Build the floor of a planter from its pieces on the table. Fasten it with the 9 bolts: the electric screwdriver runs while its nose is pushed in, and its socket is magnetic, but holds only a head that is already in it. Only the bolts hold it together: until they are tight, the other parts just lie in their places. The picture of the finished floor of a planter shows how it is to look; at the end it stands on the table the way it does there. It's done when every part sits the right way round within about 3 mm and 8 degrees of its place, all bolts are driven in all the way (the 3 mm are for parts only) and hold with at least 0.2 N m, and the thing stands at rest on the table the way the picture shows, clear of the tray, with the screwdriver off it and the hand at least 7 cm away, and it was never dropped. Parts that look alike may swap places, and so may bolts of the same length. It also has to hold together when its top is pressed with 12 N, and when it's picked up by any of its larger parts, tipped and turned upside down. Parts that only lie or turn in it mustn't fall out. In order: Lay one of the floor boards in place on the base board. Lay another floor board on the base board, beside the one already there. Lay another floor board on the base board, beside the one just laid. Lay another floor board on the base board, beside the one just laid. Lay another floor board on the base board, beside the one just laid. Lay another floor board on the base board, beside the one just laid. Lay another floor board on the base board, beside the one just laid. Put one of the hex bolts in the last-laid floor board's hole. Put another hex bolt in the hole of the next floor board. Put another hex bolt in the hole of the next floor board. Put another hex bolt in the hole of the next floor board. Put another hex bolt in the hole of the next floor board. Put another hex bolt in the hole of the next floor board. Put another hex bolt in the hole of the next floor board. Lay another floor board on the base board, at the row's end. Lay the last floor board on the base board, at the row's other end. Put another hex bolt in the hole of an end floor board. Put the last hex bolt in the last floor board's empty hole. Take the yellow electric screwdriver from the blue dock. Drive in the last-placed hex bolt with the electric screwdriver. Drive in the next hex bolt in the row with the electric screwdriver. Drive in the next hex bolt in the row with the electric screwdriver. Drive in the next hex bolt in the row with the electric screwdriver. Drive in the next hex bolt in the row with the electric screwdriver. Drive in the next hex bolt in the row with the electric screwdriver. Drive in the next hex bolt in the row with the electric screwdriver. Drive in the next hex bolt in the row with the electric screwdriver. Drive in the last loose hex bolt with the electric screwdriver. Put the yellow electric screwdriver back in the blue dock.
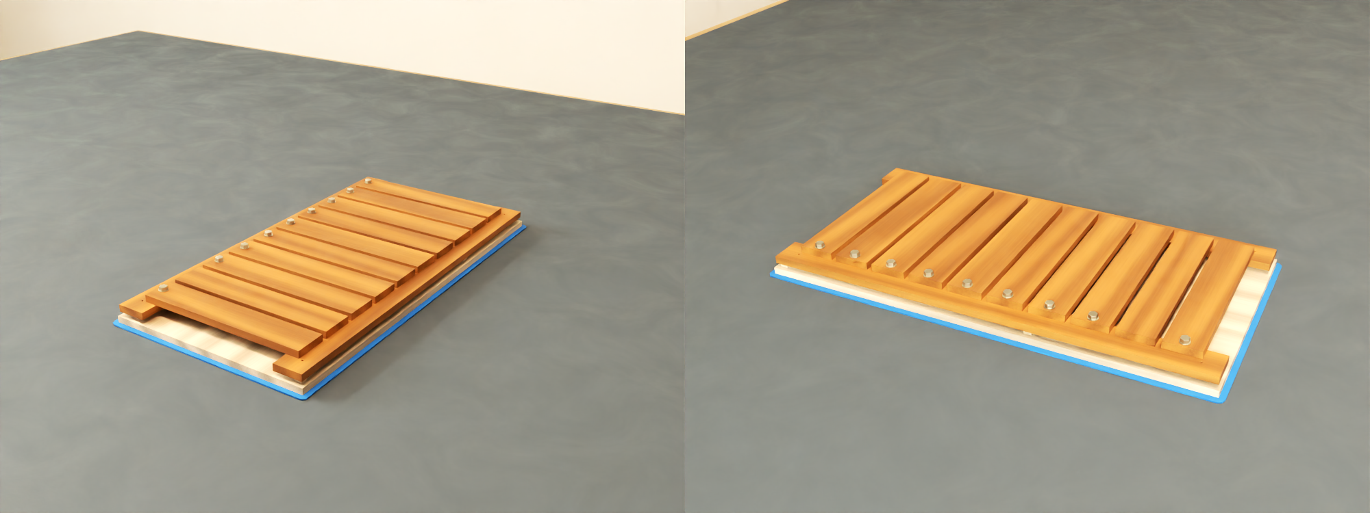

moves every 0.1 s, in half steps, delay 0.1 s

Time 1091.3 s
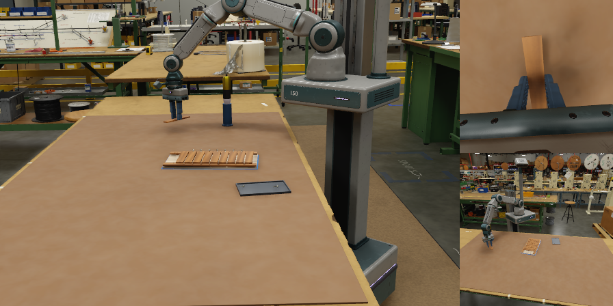C517 R443625793502600497425503566024e506507784

R486498394499476498500
R493496393500476498500
R495496390500476500500
R497500390498476500500
R499504393499476498500
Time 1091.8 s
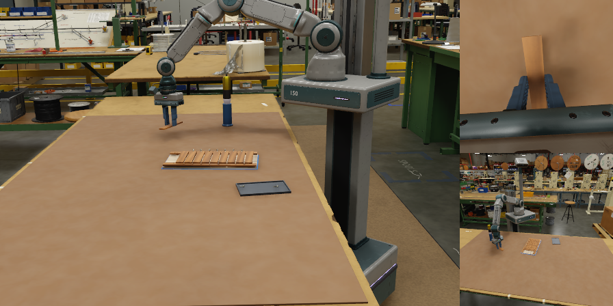C517 R440624762504600498411504546024e502506769

R503504392500476498500
R506500390500478500500
R509498391498480500500
R509500393498480500500
R513502392500480498500
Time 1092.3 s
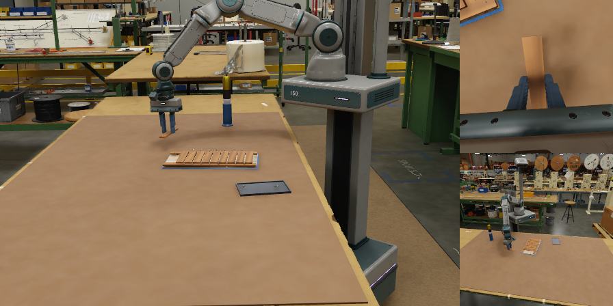C517 R441625733505600498404506526024e500507754

R518500391500482498500
R521500394500484500500
R521502396500488500500
R522502398500492500500
R523502405500494500500
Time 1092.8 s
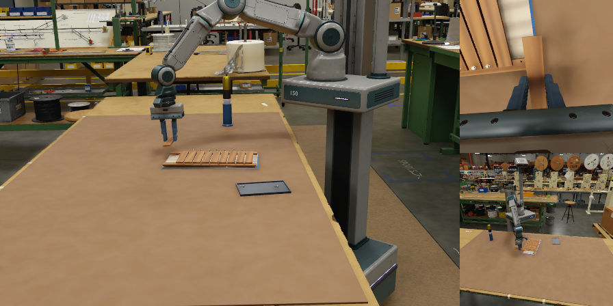C517 R446625705506600499401506511024e500509738

R520512425498496500500e501516461
R515524446498498500500
R507528469
R503520486
R501510496
